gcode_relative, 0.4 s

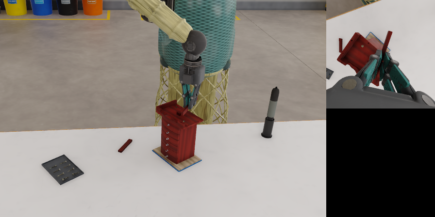R 649 -40 237, 0 0 -100, 39 92 0, 7. Base. Camera 1823 -93 854, -87 -4 -49, -6 100 3

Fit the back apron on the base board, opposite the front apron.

G91 G1 X-3.4 Y-1.6 Z0.0 A0.0 B0.0 C16.2 S0.0
